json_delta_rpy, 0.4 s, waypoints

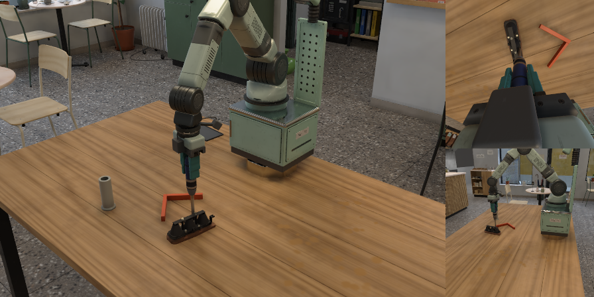R 473 71 198, -1 0 -100, -18 -98 0, 31. Camera 1294 986 883, -65 -62 -45, -69 73 -1

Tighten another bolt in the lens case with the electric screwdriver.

{"arm": {"position": {"x": 1.4, "y": -0.1, "z": -1.7}, "rotation": {"roll": 0.0, "pitch": -0.2, "yaw": 0.0}, "grip": 0.00}}
